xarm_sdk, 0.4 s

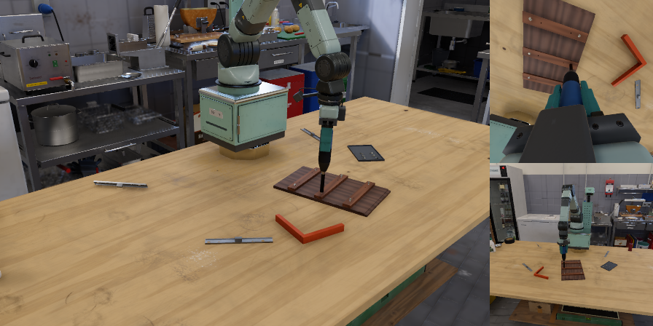R 447 -84 176, -3 0 -100, 64 -77 -1, 36. Camera 1220 -1065 647, -69 60 -40, 66 75 0
arm.set_servo_cartesian([446.6, -83.6, 176.4, -179.2, 1.2, 39.8])
arm.set_gripper_position(324)

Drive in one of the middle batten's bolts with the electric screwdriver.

arm.set_servo_cartesian([445.9, -84.3, 173.4, -179.4, 1.3, 39.8])
arm.set_gripper_position(236)
